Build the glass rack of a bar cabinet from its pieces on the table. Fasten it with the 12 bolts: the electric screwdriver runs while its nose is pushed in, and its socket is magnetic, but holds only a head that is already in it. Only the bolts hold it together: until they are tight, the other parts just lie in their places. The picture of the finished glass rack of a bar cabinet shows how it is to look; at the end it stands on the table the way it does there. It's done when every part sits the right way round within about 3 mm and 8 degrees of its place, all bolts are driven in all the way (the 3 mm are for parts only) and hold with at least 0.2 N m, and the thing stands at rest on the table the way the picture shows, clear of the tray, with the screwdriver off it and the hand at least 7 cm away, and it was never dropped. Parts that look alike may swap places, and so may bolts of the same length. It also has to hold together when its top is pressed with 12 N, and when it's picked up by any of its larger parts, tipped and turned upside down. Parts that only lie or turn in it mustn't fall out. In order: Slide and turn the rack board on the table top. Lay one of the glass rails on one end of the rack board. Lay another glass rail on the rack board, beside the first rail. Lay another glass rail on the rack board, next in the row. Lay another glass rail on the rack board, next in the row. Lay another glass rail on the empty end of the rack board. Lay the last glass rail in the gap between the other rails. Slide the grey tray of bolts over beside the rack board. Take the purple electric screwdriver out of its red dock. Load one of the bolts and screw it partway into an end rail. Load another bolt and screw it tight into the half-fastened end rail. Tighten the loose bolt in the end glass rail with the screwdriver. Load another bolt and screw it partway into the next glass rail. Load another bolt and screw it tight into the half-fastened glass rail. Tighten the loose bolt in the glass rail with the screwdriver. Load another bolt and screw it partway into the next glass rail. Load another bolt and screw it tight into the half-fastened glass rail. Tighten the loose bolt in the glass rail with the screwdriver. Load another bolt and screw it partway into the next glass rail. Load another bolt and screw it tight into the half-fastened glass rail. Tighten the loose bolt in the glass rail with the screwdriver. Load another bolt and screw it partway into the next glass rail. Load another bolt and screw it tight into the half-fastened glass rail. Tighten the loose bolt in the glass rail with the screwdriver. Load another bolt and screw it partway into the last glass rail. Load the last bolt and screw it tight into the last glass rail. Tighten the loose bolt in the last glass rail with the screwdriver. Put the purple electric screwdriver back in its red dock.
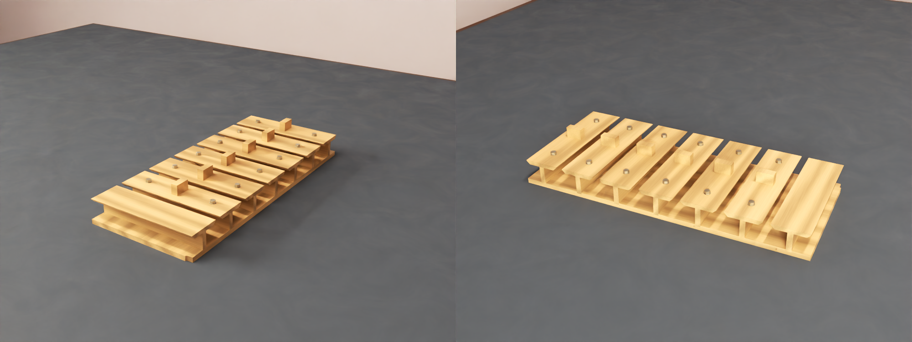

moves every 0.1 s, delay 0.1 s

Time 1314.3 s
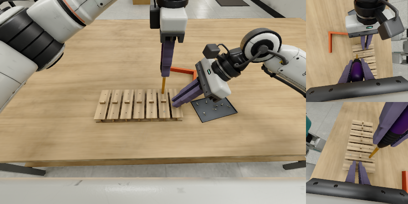C555 R518595311444583499500501600011e616557271 L508567326498600502501502400031e443530303

hold
hold
hold
hold
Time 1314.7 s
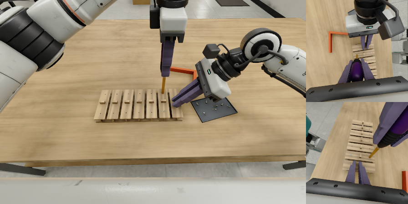C555 R518595311444583499500501600011e616557271 L508567326498600502501502400031e443530303

hold
hold
hold
L500501500
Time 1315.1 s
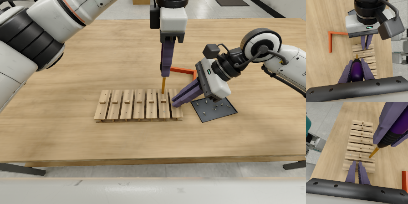C555 R518595311444583499500501600011e616557271 L508567326498600502501502400031e443530303

L500498500
L500498500
hold
hold
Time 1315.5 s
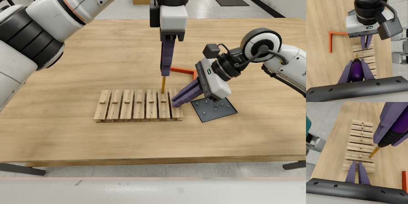C555 R518595311444583499500501600011e616557271 L508566325498600502501502400031e444529303

hold
hold
hold
hold
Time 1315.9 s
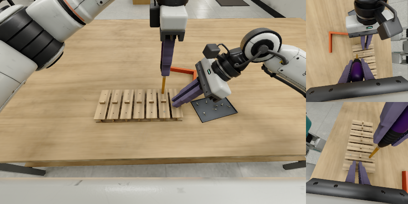C555 R518595311444583499500501600011e616557271 L508566325498600502501502400031e444529303

hold
hold
hold
hold
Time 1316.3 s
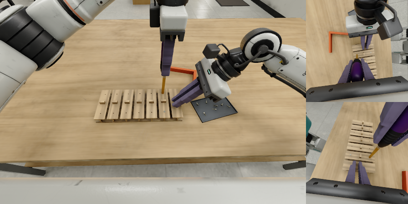C555 R518595311444583499500501600011e616557271 L508566325498600502501502400031e444529303

hold
hold
hold
hold
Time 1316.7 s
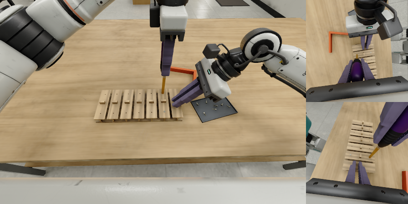C555 R518595311444583499500501600011e616557271 L508566325498600502501502400031e444529303

hold
hold
hold
hold
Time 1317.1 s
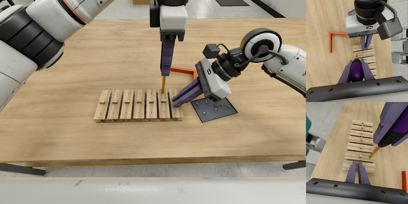C555 R518595311444583499500501600011e616557271 L508566325498600502501502400031e444529303

L500499500
L500497500
L500492499
L500485498
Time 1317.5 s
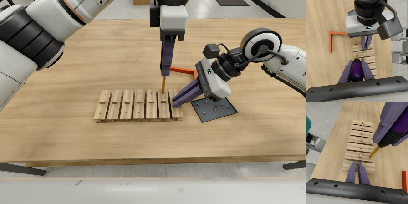C555 R518595311444583499500502600011e616556271 L508566325498600502501502400031e444529302

L501484493
L501487484
L500490475
L500495468
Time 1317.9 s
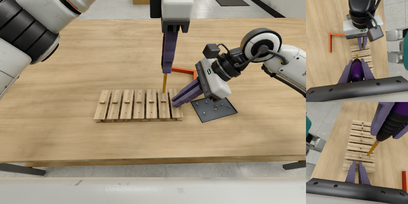C555 R518595311444583499500501600011e616557271 L509560319498600502501502400031e443525302

L500499466
L500503469
L500506476
L500510486
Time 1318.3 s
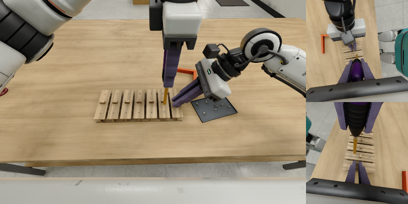C555 R518595311444583499500501600011e616557271 L509560307498600502501502400031e441525302

L500512494
L500511498
L501509499
L501506500
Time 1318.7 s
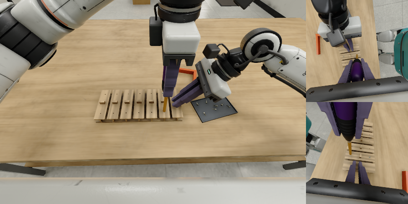C555 R518595311444583499500501600011e616557271 L509565304498600501501501400031e440529303

L500504500
hold
hold
hold
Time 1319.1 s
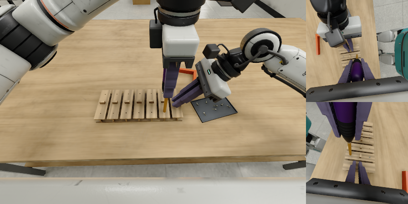C555 R518595311444583499500501600011e616557271 L509566304498600502501502400031e440530303

L500502500
L500504500
L500505500
hold
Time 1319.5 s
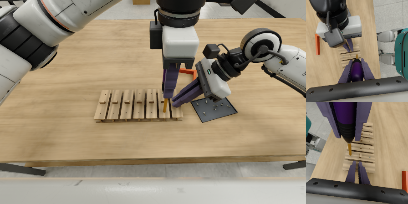C555 R518595311444583499500501600011e616557271 L509566304498600502501502400031e440530303

hold
hold
hold
hold
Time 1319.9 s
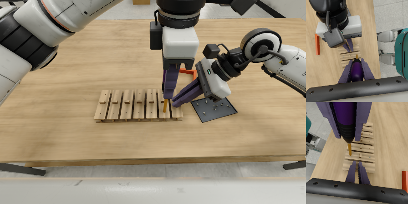C555 R518595311444583499500501600011e616557271 L509566304498600502501502400031e440530303

L500504500
hold
hold
hold
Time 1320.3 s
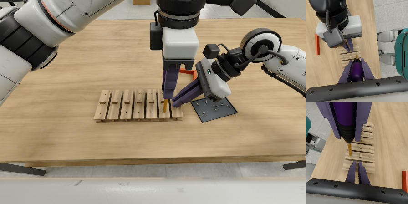C555 R518595311444583499500501600011e616557271 L509567304498600502501502400031e440530303

hold
hold
hold
hold
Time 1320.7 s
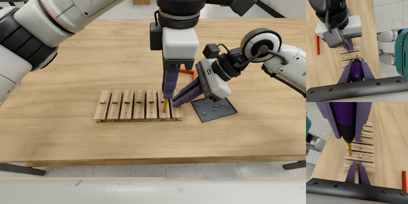C555 R518595311444583499500501600011e616557271 L509567304498600502501502400031e440530303

L500504500
hold
hold
hold
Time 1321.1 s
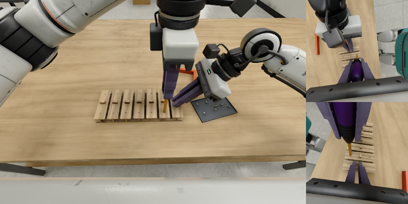C555 R518595311444583499500501600011e616557271 L509567304498600502501502400031e440530303

hold
hold
hold
hold
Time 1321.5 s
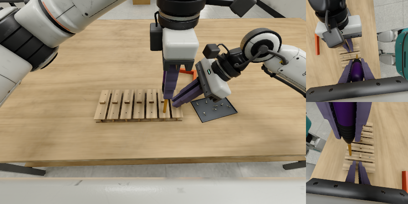C555 R518595311444583499500501600011e616557271 L509567304498600502501502400031e440530303

L500504500
hold
hold
hold
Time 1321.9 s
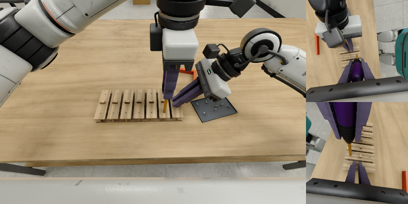C555 R518595311444583499500501600011e616557271 L509567304498600502501502400031e440530303

hold
hold
hold
hold
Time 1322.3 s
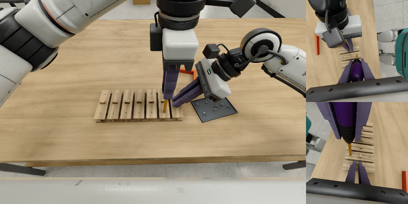C555 R518595311444583499500501600011e616557271 L509567304498600502501502400031e440530303

hold
hold
L500502500
L500499500
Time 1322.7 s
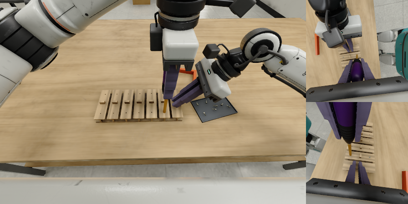C555 R518595311444583499500501600011e616557271 L509567304498600502501502400031e440530303

L500498500
hold
hold
hold
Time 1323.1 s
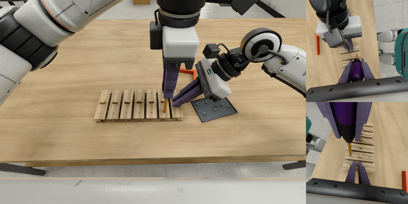C555 R518595311444583499500501600011e616557271 L509566304498600502501502400031e440530303

hold
hold
hold
hold
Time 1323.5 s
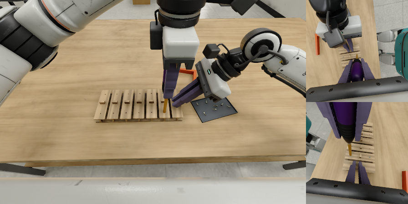C555 R518595311444583499500501600011e616557271 L509566304498600502501502400031e440530303

hold
hold
hold
hold
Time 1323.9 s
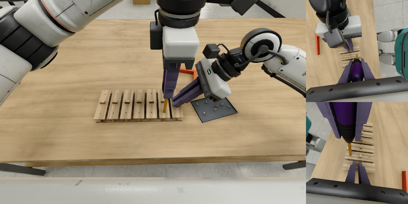C555 R518595311444583499500501600011e616557271 L509566304498600502501502400031e440530303

L499500500
hold
hold
L500500500
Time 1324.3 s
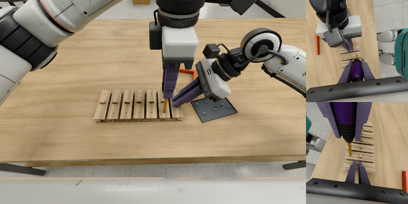C555 R518595311444583499500501600011e616557271 L509566304498600502501502400031e440530303

hold
hold
hold
hold
